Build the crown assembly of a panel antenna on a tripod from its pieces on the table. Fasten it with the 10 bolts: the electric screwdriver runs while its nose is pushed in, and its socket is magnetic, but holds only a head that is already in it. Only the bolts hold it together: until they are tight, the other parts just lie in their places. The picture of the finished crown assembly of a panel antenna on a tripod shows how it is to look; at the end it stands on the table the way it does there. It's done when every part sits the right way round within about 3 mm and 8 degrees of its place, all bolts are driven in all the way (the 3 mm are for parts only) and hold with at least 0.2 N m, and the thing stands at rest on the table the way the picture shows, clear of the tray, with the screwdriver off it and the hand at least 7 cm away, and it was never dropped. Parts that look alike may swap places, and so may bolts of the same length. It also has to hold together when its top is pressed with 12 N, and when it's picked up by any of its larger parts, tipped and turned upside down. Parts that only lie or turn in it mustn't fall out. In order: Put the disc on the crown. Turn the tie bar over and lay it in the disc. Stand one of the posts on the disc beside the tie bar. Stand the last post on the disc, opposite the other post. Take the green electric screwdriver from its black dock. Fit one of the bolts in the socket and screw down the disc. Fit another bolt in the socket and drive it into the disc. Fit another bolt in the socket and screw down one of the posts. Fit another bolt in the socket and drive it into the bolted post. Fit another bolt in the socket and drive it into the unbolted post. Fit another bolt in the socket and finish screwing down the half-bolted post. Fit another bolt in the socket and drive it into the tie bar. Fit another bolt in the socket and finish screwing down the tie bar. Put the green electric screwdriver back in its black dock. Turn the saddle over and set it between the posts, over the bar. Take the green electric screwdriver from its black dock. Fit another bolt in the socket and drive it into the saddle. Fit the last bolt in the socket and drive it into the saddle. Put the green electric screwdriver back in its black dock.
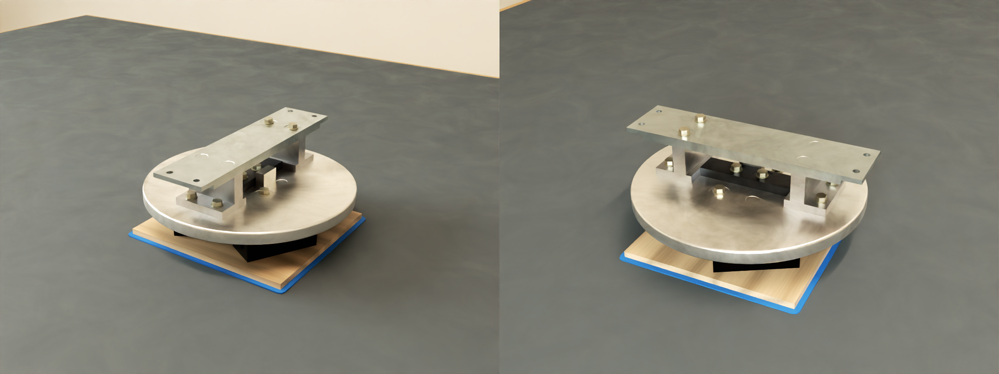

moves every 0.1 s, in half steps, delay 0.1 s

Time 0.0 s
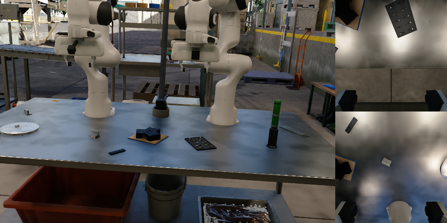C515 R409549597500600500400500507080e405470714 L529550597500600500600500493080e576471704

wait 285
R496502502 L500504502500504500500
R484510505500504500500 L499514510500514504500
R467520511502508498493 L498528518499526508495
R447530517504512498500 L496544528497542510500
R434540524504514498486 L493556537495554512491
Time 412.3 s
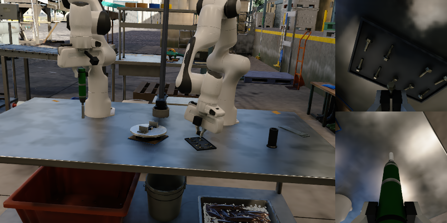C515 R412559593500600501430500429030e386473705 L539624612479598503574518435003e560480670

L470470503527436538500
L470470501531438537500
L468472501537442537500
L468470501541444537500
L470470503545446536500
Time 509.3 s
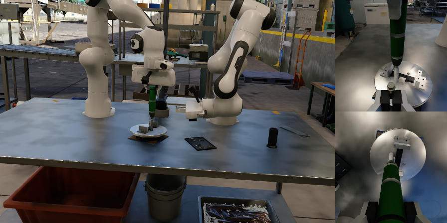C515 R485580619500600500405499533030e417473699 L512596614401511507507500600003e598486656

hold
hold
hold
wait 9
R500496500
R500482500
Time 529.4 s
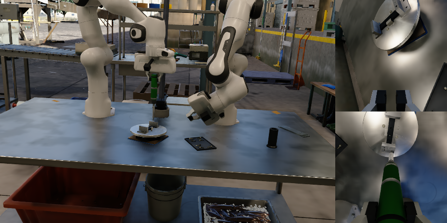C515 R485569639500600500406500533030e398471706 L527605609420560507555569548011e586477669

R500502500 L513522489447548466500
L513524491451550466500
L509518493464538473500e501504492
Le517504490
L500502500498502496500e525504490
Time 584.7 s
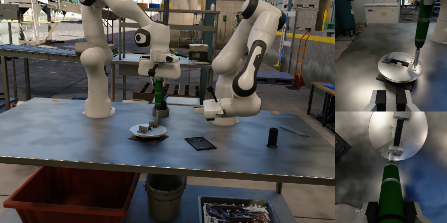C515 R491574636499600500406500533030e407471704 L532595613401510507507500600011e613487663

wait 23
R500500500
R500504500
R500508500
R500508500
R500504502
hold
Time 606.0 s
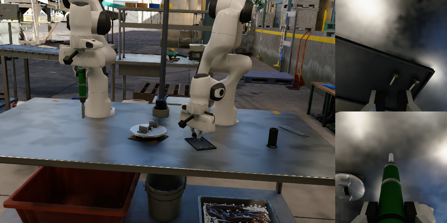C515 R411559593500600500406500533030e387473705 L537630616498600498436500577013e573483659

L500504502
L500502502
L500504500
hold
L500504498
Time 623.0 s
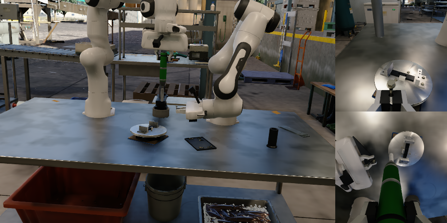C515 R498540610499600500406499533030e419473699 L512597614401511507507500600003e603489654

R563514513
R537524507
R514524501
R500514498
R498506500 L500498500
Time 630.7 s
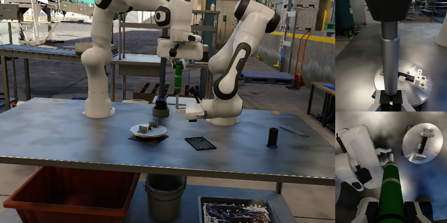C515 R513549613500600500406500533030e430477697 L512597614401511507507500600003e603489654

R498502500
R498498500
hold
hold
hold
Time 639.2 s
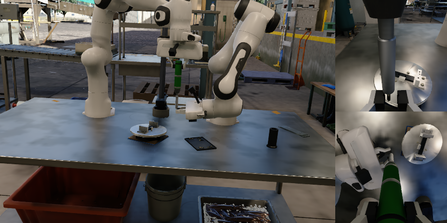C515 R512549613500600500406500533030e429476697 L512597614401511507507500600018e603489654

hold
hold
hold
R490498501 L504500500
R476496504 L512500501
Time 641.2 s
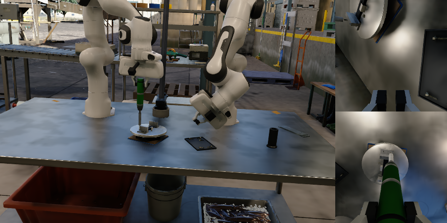C515 R471570612499600499406500533030e406472701 L534608606431572500571568520010e587477669

L523520486456552460500
L521522488460554459500
L521520486462556459500
L523520486466558459500
L523522488472560458500
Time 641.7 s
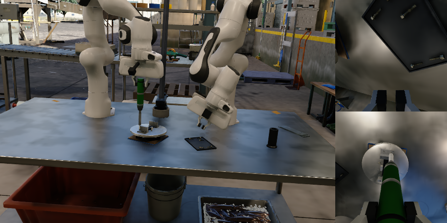C515 R471570612499600499406500533030e406472701 L541613602460591494584534457010e583478668

L521522488476558460500
L521520490483554461500
L521520492487552463500
L519526492489550465500
L517534492491544469500
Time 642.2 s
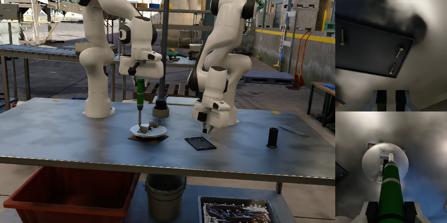C515 R471570612499600499406500533030e406472701 L547619599490599489554496416010e575479665

L510536495496526480500
L504530498499510490500
L502520500
hold
L500502500
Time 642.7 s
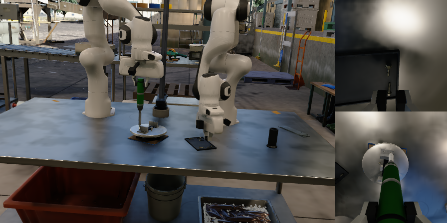C515 R471570612499600499406500533030e406472701 L549626598503599487532486406010e567484660

hold
hold
L500500500
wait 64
R500502500 L502504500
R498508502 L502512502500502500500
R498510502 L504518502
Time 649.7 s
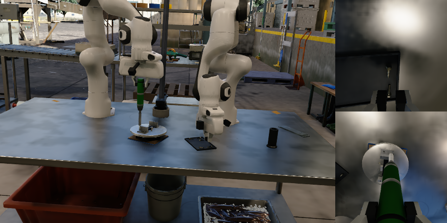C515 R471571612499600499406500533030e406472701 L549627598503599486533486406010e567484660

R500510502 L504518500
R500508502 L502512498
R500506500 L500508500
R500504500 L498504500
R500506500
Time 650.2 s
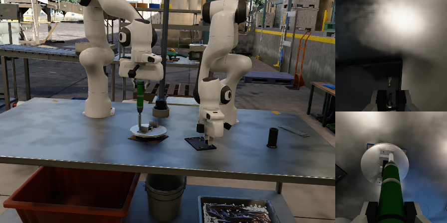C515 R471573613499600499406499533030e407472700 L550631598503599486532486406010e565486656

R500508500 L500502500
R500510498 L500504500
L500504500
L500504500
L500504500
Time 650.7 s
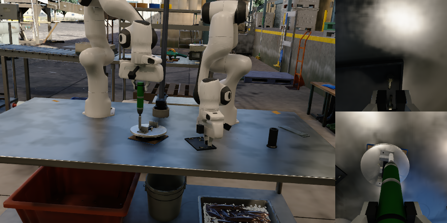C515 R471575612499600499406500533030e408472700 L549631598503599486532486406010e565487656

R500498500 L500504500
L500504498
L500504500
hold
hold
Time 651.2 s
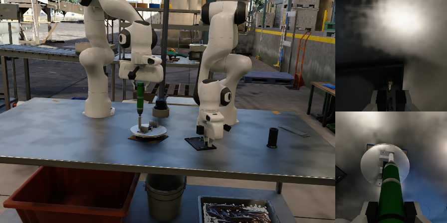C515 R471575612499600499406500533030e408472700 L549632597503599486532486406010e564488655

L500502500
L500504500
L500504500
L500504500
hold
hold
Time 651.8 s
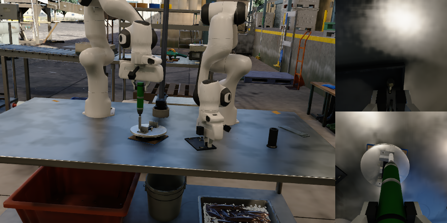C515 R471575612499600499406500533030e408472700 L549633598503599486532486406010e564488654

L500502500
hold
L502502502
hold
L500502500
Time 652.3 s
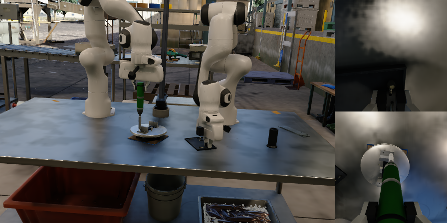C515 R471575612499600499406500533030e408472700 L550634598503599486532486406010e564489654

L500502500500500500490
L500502500
hold
hold
hold
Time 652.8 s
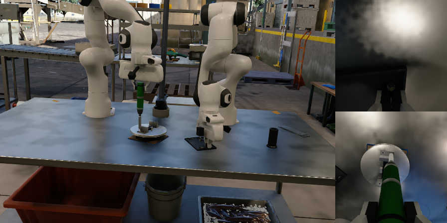C515 R471575612499600499406500533030e408472700 L550634598503599486532486406001e563489654

hold
hold
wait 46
L500496500
R500500500 L500486502504500502500
R500502500 L499482506510500503500
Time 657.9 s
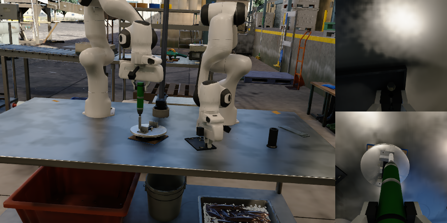C515 R471575612499600499406500533030e408472700 L550634598503599486532486406003e564489654

R500506500 L497492510519500506500
R498506500 L495506512521500508500
R500506500 L495508506515500507500
L496506502
R500504500 L500506500
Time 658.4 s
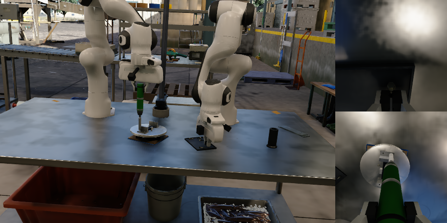C515 R471576612500600499406500533030e409472700 L549633600498600499532500405003e574487653

hold
L500502500
R500502500 L500502500500500500515
L500502500500500500506
R500504500
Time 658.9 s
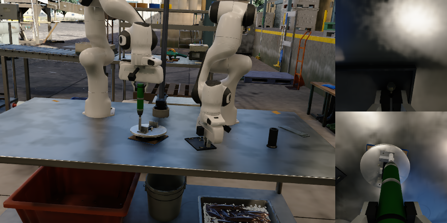C515 R471576612500600499406500533030e409472699 L549634600498600500532500405003e574488652

R500504500 L500500498
hold
hold
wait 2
L500498500500500498500
L500498500500500496500
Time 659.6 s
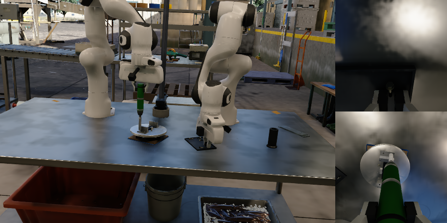C515 R471576612499600499406500533030e409472699 L549634600498600500532500405007e574488652

L500496500501500494500
L500498500503500494500
L498500500501500494500
R498506502 L500504500
L500504500
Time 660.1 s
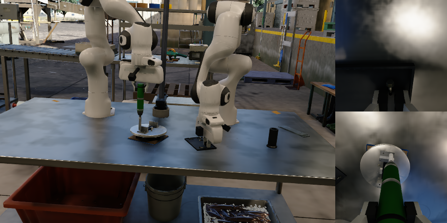C515 R471576612499600499406500533030e409472699 L549634600503600501532500405007e571488653

hold
L500502500
R498506500
L500504500
hold
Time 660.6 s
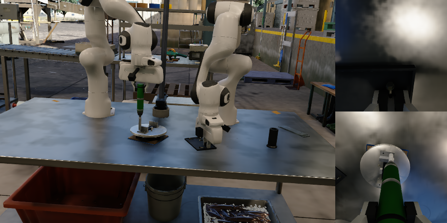C515 R471576612500600499405500533030e409472699 L549634600503600501532500405007e571488652

R500508500
hold
hold
R498508500 L498500500
L498500500500500500493
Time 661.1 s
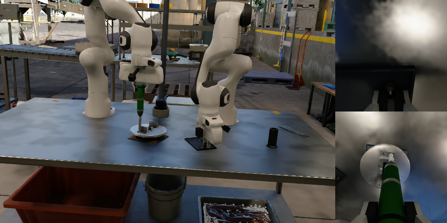C515 R471577612499600499405500533030e410472699 L549635600503600501532500405007e571488652

hold
R500506500
hold
hold
R498506500
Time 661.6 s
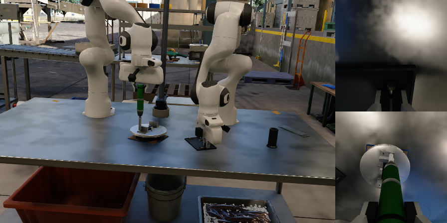C515 R471577612499600499405500533030e410472699 L548635600503600501532500405003e570488652

hold
hold
R498506500 L500498500
R498508500 L500492502
L498484502500498502500
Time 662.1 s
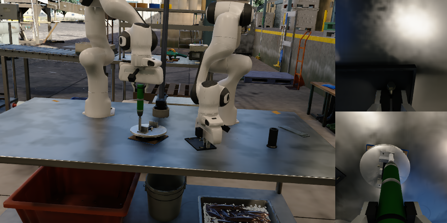C515 R471577612500600499405500533030e410472699 L548634600503600501532500405003e571488652

L496474500501490506500
L490466501501478512500
R500506500 L484460503504462520500
L479460508506450528500
R500506500 L475462508511442531500
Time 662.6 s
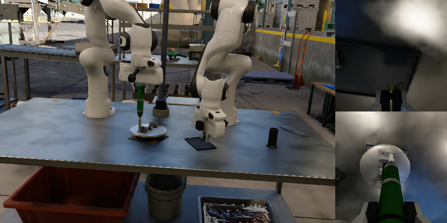C515 R471577612500600500405500533030e410472699 L546626600492600502551505414003e575484657

L473464510515438533500
R498508500 L473464510521436534500
L475462508523436536500
L475464508527438536500
R500506502 L475464508533442533500
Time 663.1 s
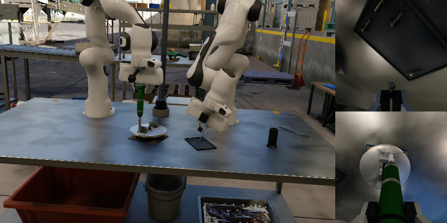C515 R471578612500600500405500533030e410472699 L539616603461592503583537459003e584480664

L475464508537444533500
L475464508539446535500
R500506500 L475466510543448534500
L473466508545450534500
L469470511549454534500
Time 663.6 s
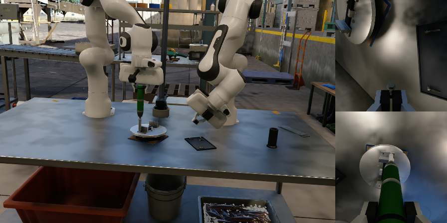C515 R472578612499600499405499533030e411472699 L532607606433574505574565520003e586477669

R498506502 L467474513553458534500
L467476513555462533500
R500506502 L467478513557464533500
R500508500 L465482513561468533500
L465484515563472535500
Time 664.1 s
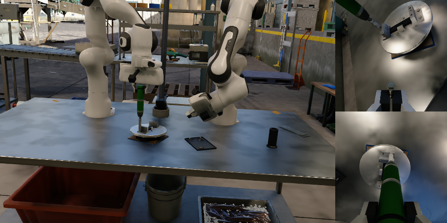C515 R472578613499600499405499533030e410472699 L524601609413549507537557573003e589478668

L463486515563476533500
R498506502 L463488515561480531500
L467492515557484529500
L473492512548490524500
R498508500 L481494510534494517500
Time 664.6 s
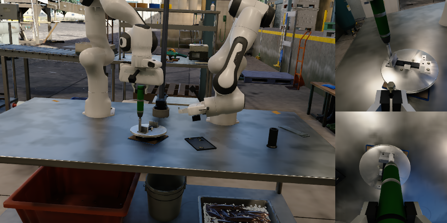C515 R471578613499600499405500533030e410472699 L515598613402519507510514599003e597484659

L486496505521498510500
L494498503510498505500
L498498500504500504500
hold
L502502500500500500500
